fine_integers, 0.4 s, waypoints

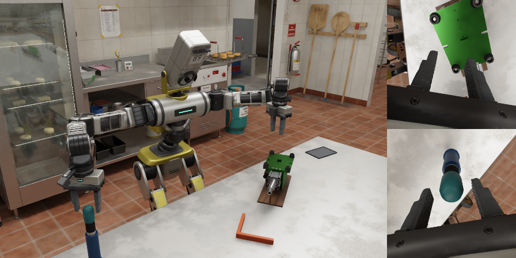R 441 -578 210, 0 0 -100, -64 -77 0, 56. L 398 302 252, 0 -1 -100, 100 -1 0, 40. Base. Camera 1354 -812 798, -77 53 -35, 57 82 -1
44084,-57847,21037,-29549,10640,61,5604,39808,30166,25164,22305,22019,-48,4007,0,0,0

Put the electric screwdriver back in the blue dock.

44020,-57736,24288,-29556,10635,57,5605,39743,30203,25054,22308,22030,-46,4007,-1,2,3
